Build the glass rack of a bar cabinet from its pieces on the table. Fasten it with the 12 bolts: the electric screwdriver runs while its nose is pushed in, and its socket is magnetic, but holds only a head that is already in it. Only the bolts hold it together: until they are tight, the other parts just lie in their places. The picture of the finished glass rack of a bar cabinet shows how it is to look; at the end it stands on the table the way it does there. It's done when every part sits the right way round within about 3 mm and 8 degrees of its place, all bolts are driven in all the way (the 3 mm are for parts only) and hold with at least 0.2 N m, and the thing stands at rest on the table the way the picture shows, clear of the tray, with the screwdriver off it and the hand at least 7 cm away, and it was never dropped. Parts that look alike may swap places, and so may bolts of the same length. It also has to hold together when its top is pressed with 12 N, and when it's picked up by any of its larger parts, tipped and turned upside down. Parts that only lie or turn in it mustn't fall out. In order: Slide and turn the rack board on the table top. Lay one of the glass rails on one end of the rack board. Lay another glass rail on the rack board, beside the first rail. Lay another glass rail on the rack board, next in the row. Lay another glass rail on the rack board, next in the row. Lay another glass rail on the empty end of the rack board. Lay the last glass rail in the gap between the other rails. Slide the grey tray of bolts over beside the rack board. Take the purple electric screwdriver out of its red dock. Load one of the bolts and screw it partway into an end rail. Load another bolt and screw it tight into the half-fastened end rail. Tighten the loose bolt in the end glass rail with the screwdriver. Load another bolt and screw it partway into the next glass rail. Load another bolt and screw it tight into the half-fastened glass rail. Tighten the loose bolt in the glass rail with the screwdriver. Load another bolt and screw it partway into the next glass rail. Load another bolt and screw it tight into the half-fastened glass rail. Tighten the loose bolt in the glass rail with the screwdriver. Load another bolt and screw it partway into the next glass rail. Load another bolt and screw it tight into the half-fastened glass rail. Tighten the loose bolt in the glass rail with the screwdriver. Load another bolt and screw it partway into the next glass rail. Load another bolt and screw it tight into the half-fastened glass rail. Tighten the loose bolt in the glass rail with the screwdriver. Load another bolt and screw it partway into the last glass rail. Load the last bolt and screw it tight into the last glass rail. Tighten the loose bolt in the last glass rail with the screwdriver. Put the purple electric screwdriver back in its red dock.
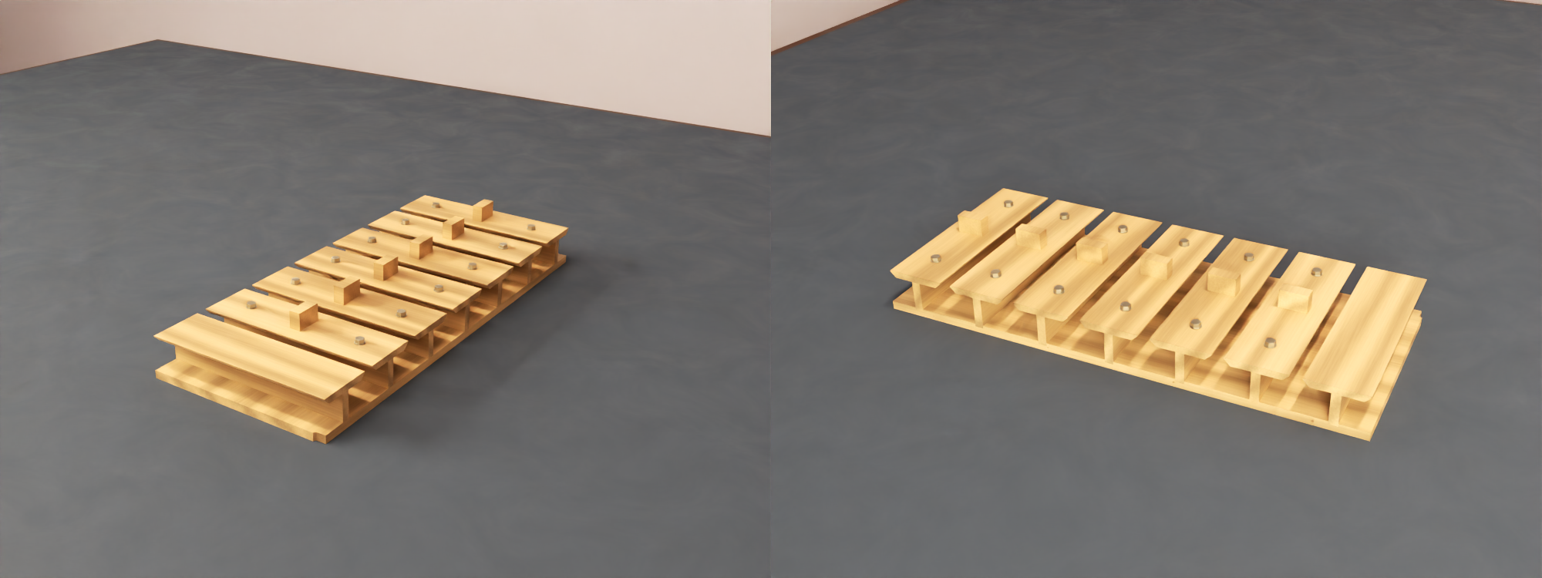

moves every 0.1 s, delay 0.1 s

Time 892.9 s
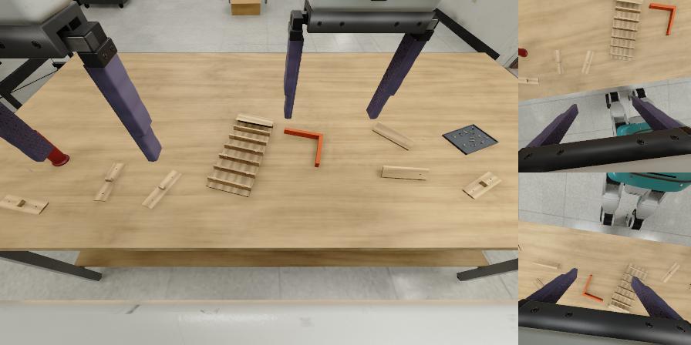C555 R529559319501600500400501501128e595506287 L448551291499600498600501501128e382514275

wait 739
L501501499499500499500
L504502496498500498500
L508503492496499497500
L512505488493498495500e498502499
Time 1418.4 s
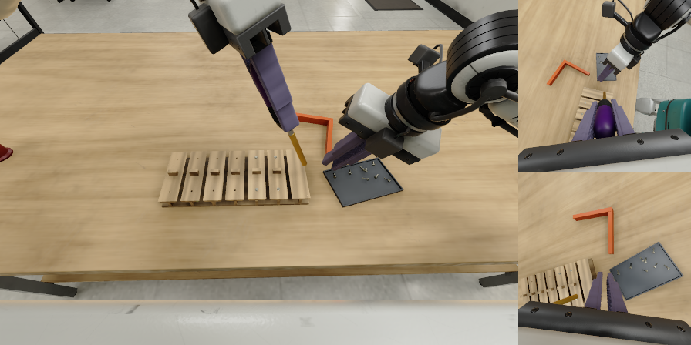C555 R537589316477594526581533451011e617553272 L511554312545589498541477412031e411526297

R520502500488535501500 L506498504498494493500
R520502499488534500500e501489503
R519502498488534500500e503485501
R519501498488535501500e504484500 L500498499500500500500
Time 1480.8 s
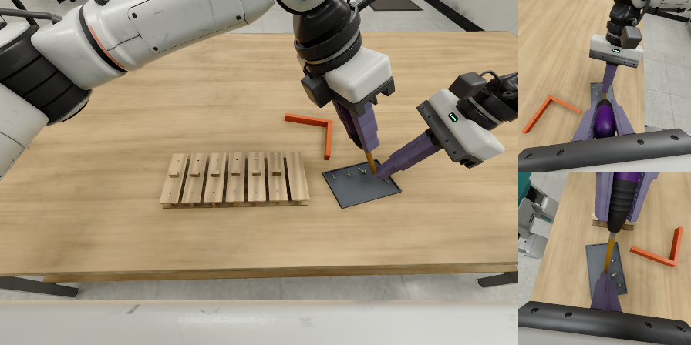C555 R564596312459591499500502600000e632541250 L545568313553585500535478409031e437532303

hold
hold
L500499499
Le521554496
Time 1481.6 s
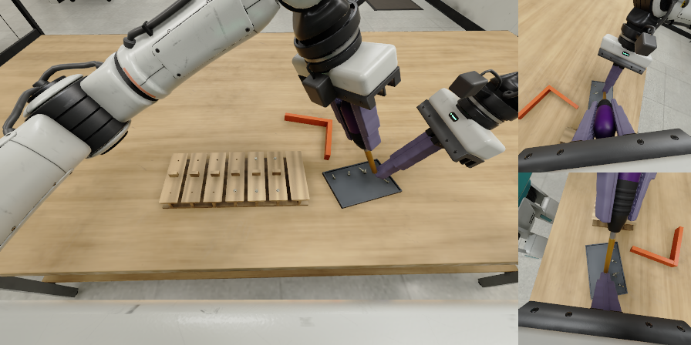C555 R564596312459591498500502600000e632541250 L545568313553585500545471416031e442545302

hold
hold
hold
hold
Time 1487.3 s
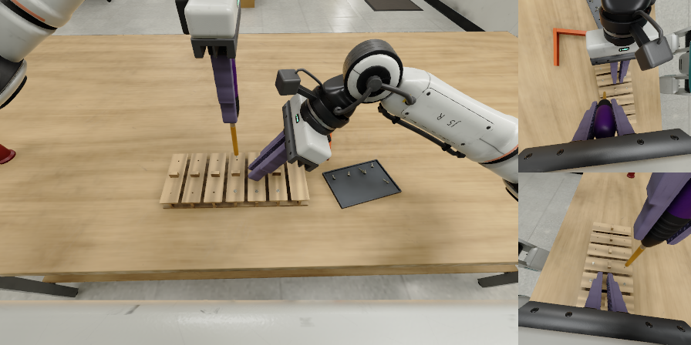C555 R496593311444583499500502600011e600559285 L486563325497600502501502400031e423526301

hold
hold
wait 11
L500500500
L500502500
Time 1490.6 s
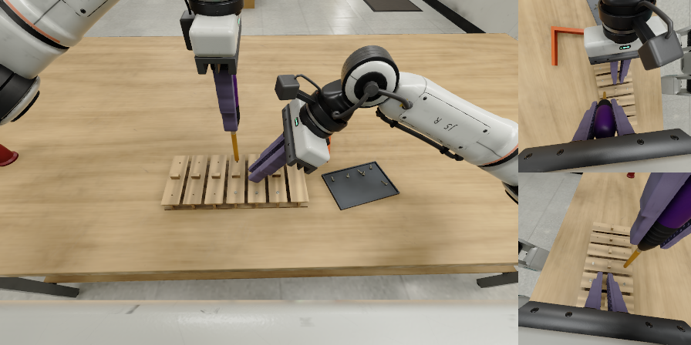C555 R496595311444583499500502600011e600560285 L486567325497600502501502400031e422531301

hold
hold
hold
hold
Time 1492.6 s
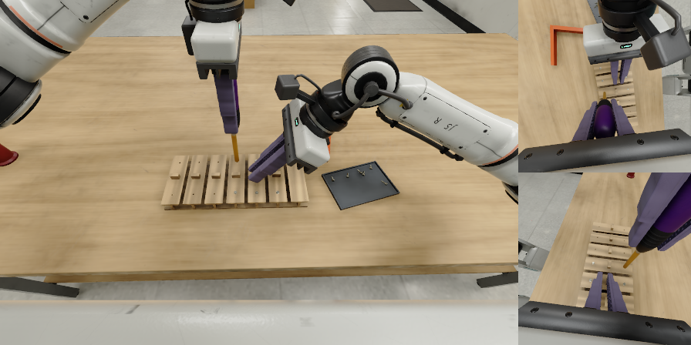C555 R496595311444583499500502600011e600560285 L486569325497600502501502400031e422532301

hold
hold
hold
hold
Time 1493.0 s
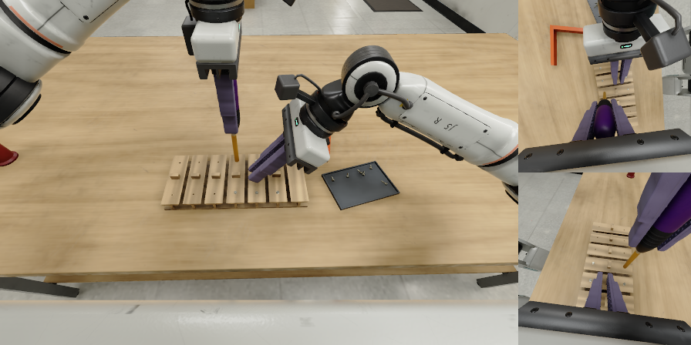C555 R496595311444583499500502600011e600560285 L486569325497600502501502400031e422532301

hold
hold
L500502500
L500500500
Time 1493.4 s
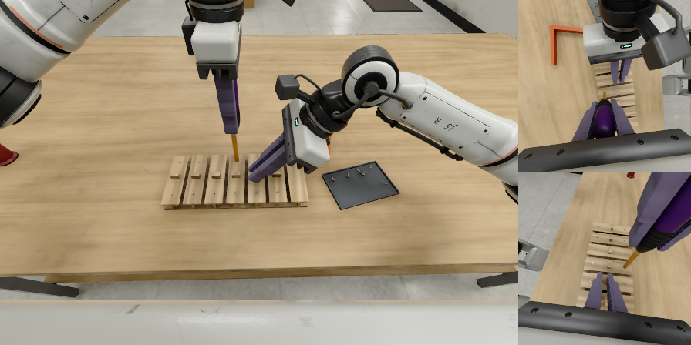C555 R496595311444583499500502600011e600560285 L486569325497600502501502400031e422532301

L500499500
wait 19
L500501500
L500503500
L500504500
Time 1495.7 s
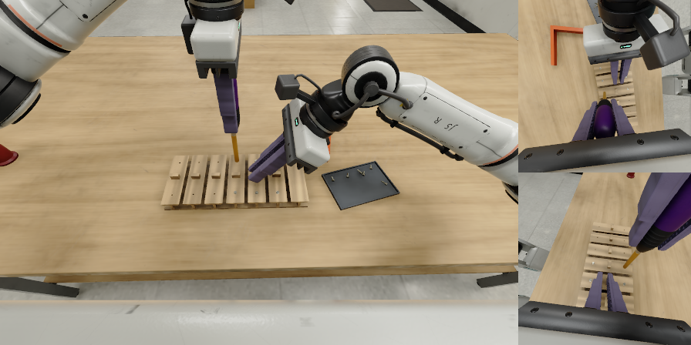C555 R496595311444583499500502600011e600560285 L486569325497600502501502400031e422532301

L500505500
hold
L500504500
hold
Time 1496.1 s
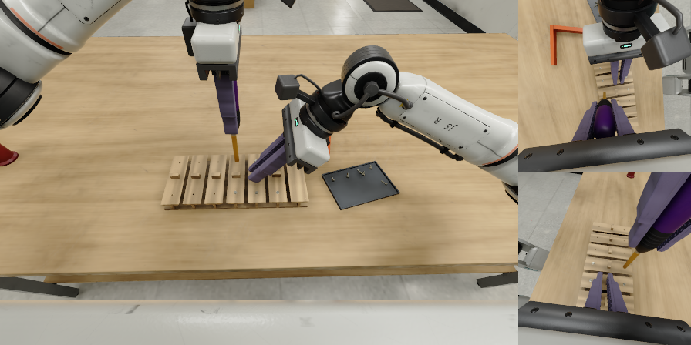C555 R496595311444583499500502600011e600560285 L486569325497600502501502400031e422532301

hold
hold
L500504500
hold
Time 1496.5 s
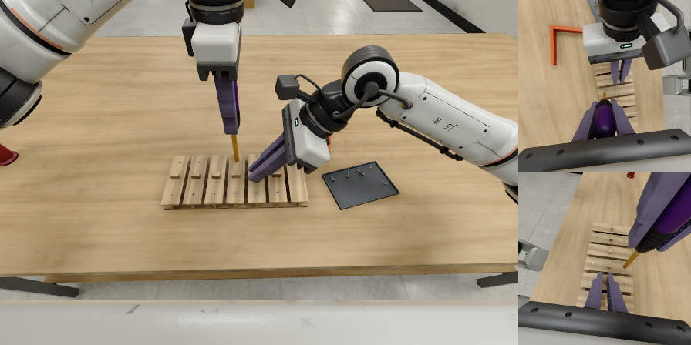C555 R496595311444583499500502600011e600560285 L486569325497600502501502400031e422532301

hold
hold
hold
L500504500
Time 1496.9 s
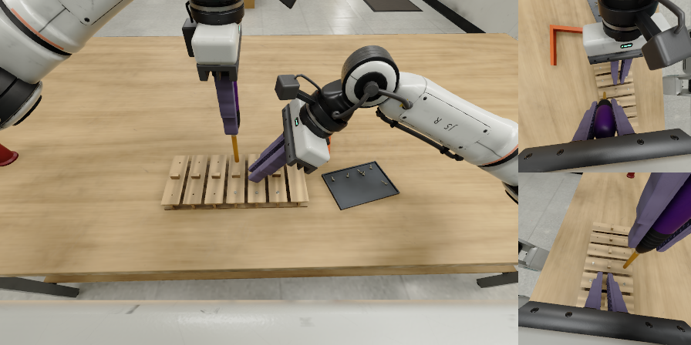C555 R496595311444583499500502600011e600560285 L486569325497600502501502400031e422532301

hold
hold
hold
hold
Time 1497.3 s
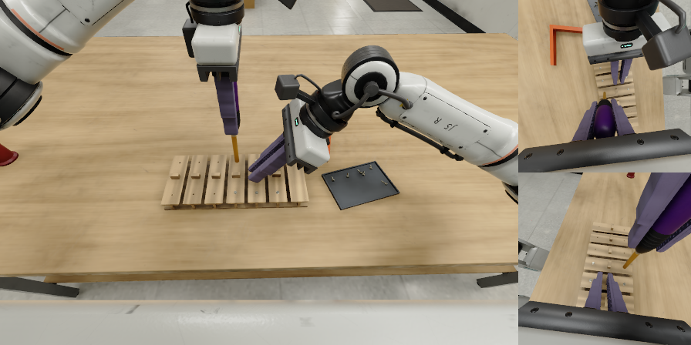C555 R496595311444583499500502600011e600560285 L486570325497600502501502400031e422532301

hold
L500504500
hold
hold
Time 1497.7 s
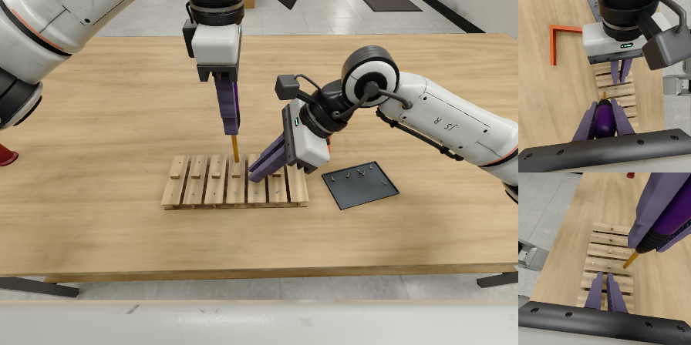C555 R496595311444583499500502600011e600560285 L486570325497600502501502400031e422533301

hold
hold
hold
L500504500
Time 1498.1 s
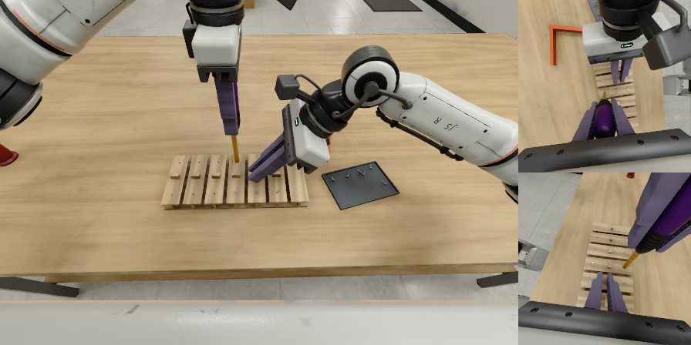C555 R496595311444583499500502600011e600560285 L486570325497600502501502400031e422533301

hold
hold
hold
hold
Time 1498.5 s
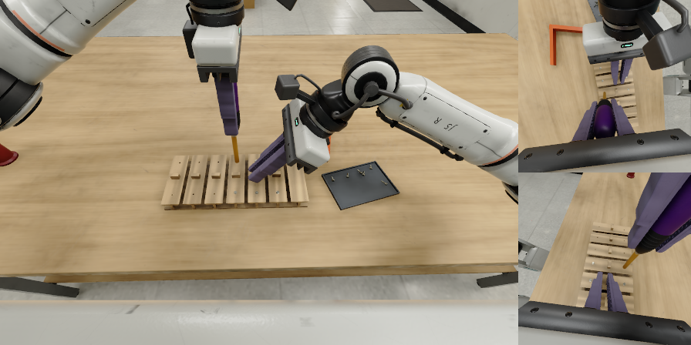C555 R496595311444583499500502600011e600560285 L486570325497600502501502400031e422533301

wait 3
L500503500
L500500500
L500498500
L500499500
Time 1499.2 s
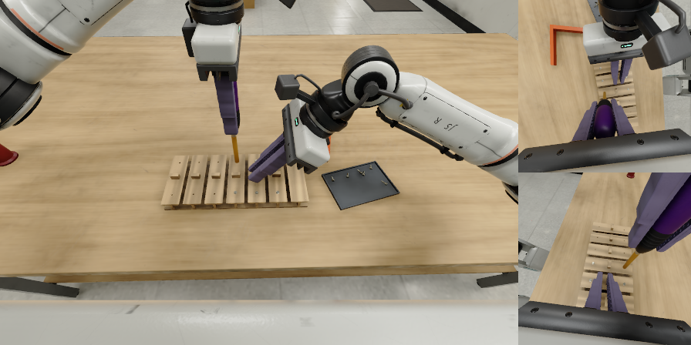C555 R496595311444583499500502600011e600560285 L486569325497600502501502400031e422532301

hold
hold
hold
hold
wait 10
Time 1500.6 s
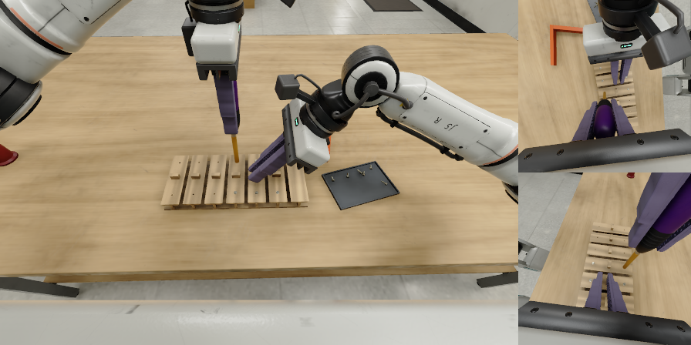C555 R496595311444583499500502600011e600560285 L486569325497600502501502400031e422532301

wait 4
L500498500
L500496500
L500490499
L500483497
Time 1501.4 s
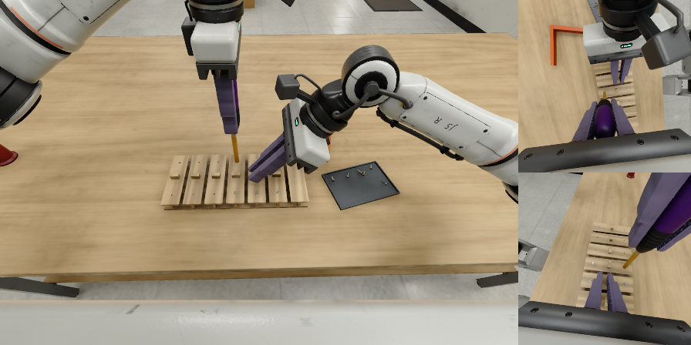C555 R496595311444583498500502600011e600560285 L486568325497600502501502400031e422531301

L501483489
L501488480
L500493472
L500497466
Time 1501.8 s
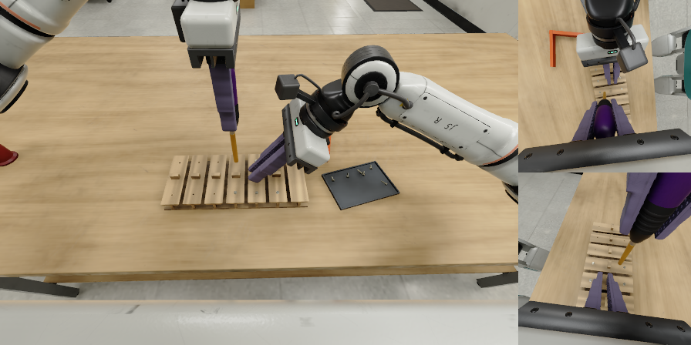C555 R496595311444583499500502600011e600560285 L486563319497600502501502400031e422528301

L500500467
L500503471
L500508479
L500511489
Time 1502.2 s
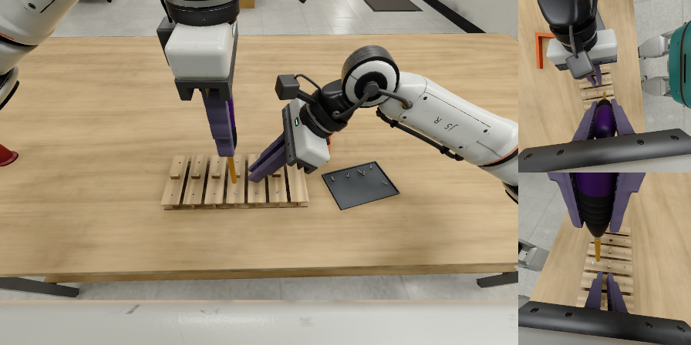C555 R496595311444583499500502600011e600560285 L486563305497600503501503400031e419528300

L500512496
L501511499
L501508500
L500504500
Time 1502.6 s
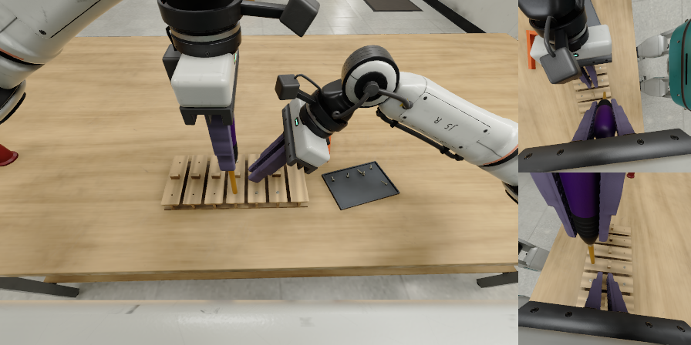C555 R496595311444583499500502600011e600560285 L486568303497600502501502400031e418532300

L500504500
hold
hold
hold
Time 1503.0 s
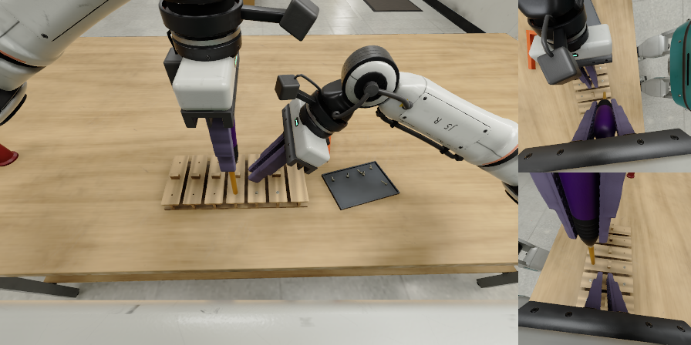C555 R496595311444583499500502600011e600560285 L486569303498600502501502400031e418532300

L500503500
L500504500
L500505500
hold
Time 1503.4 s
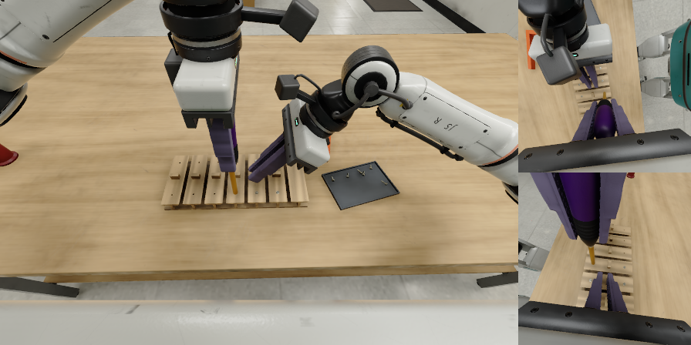C555 R496595311444583499500502600011e600560285 L486569304497600502501502400031e418532300

hold
hold
hold
hold
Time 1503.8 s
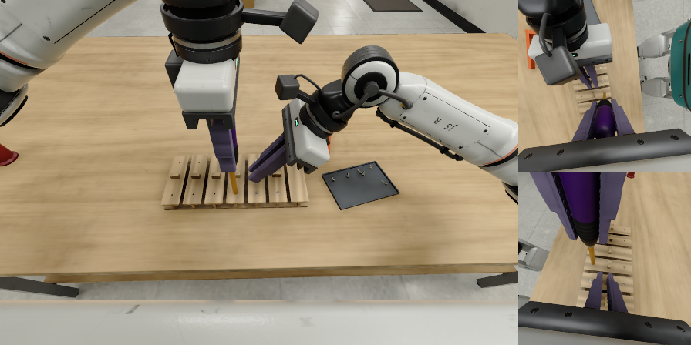C555 R496595311444583499500502600011e600560285 L486569304497600502501502400031e418532300

L499504500
hold
hold
hold
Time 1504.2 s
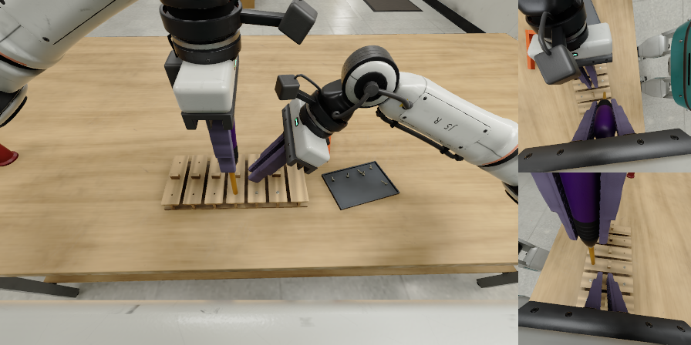C555 R496595311444583499500502600011e600560285 L486569304498600502501502400031e418532300

hold
L500504500
hold
hold
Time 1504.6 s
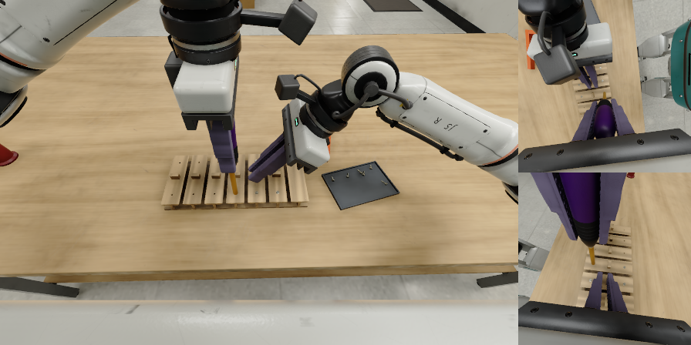C555 R496595311444583499500502600011e600560285 L486570304498600502501502400031e418532300

hold
hold
hold
hold
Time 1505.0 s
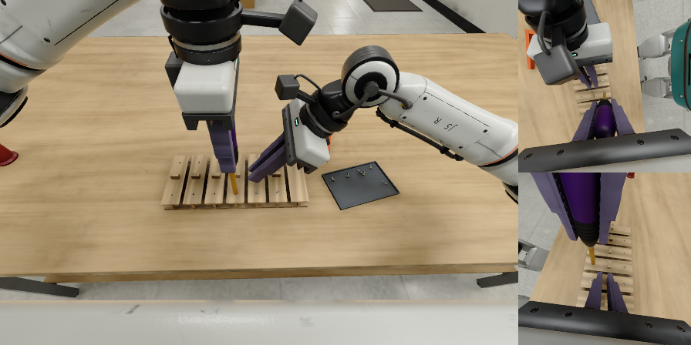C555 R496595311444583499500502600011e600560285 L486570304498600502501502400031e418533300

hold
L500504500
hold
hold
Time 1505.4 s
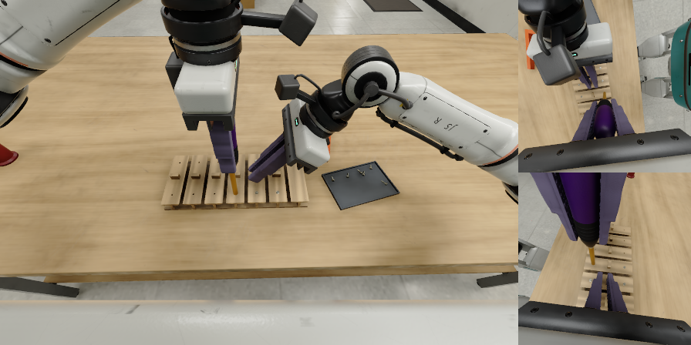C555 R496595311444583499500502600011e600560285 L486570304497600502501502400031e418533300

hold
hold
hold
hold
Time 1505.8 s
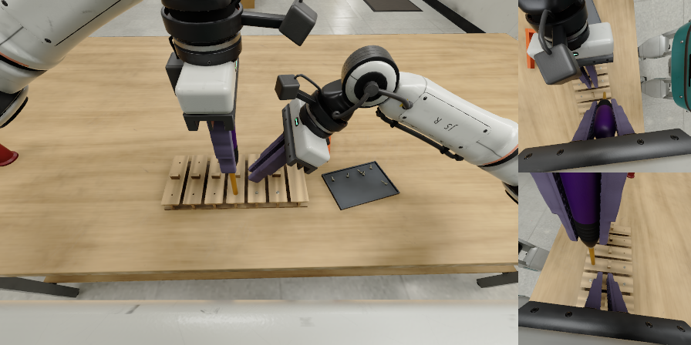C555 R496595311444583499500502600011e600560285 L486570304498600502502502400031e418533300

hold
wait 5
L500501500
L500498500
hold
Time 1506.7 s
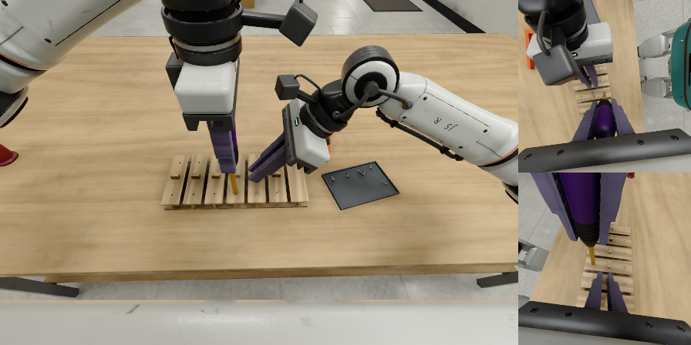C555 R496595311444583499500502600011e600560285 L486569304498600502501502400031e418532300

L500500499
hold
hold
Le502505500
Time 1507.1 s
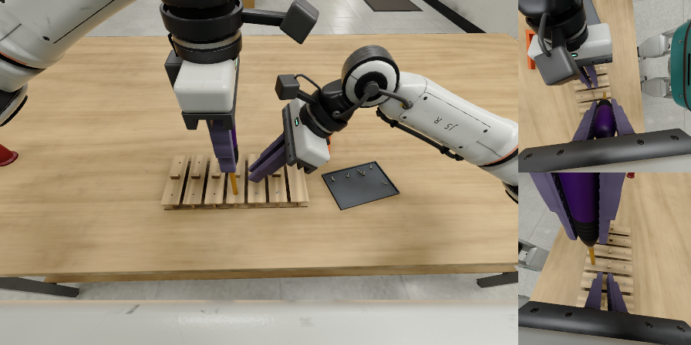C555 R496595311444583499500502600011e600560285 L486569303497600502501502400031e418532300

Re500500500
Le501502500
Re500498498 L499500500
R500502499 Le501502500
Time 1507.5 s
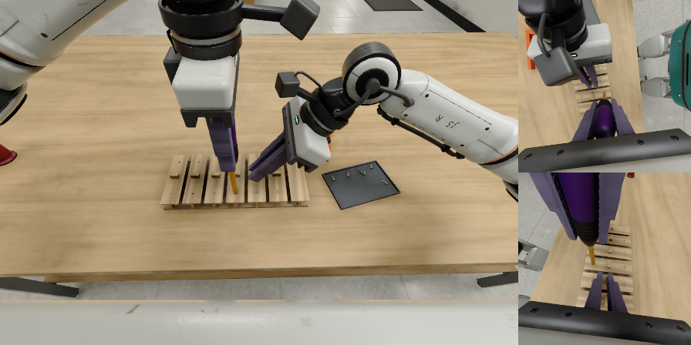C555 R496593311444583499500502600011e600559285 L486568304498600502501502400031e418531301

Re500498499
hold
hold
hold
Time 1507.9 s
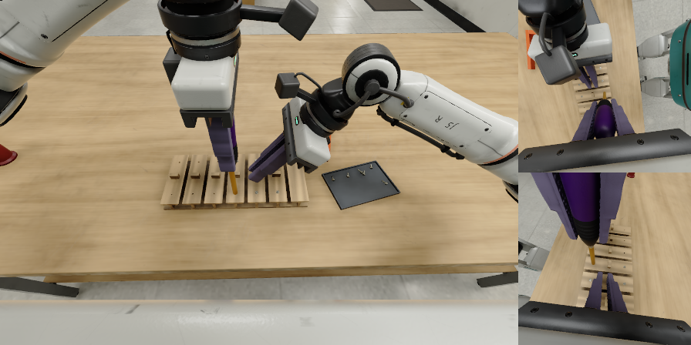C555 R496595311444583499500502600011e600560285 L486569303498600502501502400031e418532300

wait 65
L500498500
L500496500
L500494499e499490499
L500493499e497486499
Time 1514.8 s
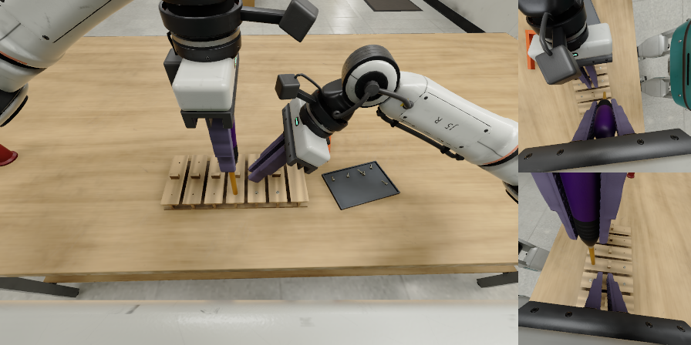C555 R496595311444583499500502600011e600560285 L486569303498600502501502400031e418532300

L500494501e497487499
R500501500 L500495501
R502497500500499499500 Le498495499
R505493499501497499500 L500498500
